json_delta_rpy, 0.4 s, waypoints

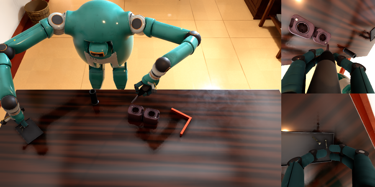R 542 -418 787, -12 -15 -98, -58 -79 19, 5, tips 0 -12 130, 12 10 130, -12 10 130. L 440 255 957, -3 -43 -90, 19 -89 41, 24, tips 0 20 145, 12 -20 147, -12 -22 147. Base. Camera 1255 255 1935, -64 0 -77, -1 100 1

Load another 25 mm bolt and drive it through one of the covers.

{"right": {"position": {"x": -0.7, "y": 1.1, "z": -20.1}, "rotation": {"roll": 0.0, "pitch": -0.1, "yaw": 0.0}, "thumb": {"thumb_x": 0.0, "thumb_y": 0.3, "thumb_z": -0.6}, "index": {"index_x": 0.0, "index_y": 0.3, "index_z": 0.2}, "middle": {"middle_x": 0.0, "middle_y": 0.3, "middle_z": 0.2}}, "left": {"position": {"x": -0.3, "y": 0.1, "z": 0.9}, "rotation": {"roll": 0.1, "pitch": 0.0, "yaw": 0.0}, "grip": 0.07, "thumb": {"thumb_x": 0.0, "thumb_y": -18.3, "thumb_z": -7.7}, "index": {"index_x": 0.0, "index_y": 14.9, "index_z": -5.3}, "middle": {"middle_x": 0.0, "middle_y": 15.2, "middle_z": -5.1}}, "base": {"forward": 0.0, "left": 0.1, "turn_left": 0.0}}
